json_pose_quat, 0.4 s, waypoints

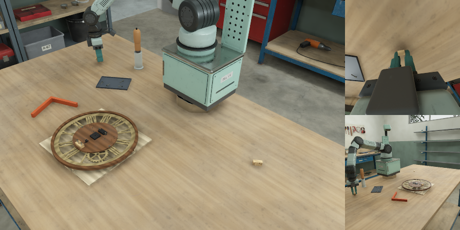R 114 -570 30, -4 3 -100, -48 -88 0, 16. Camera 889 698 791, -57 -54 -62, -70 71 2
{"arm": {"position": [0.114, -0.570, 0.030], "rotation": [0.007, -0.969, 0.245, 0.024], "gripper": 0.016}}

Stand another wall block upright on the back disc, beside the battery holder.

{"arm": {"position": [0.116, -0.573, 0.031], "rotation": [0.022, -0.978, 0.156, 0.140], "gripper": 0.000}}
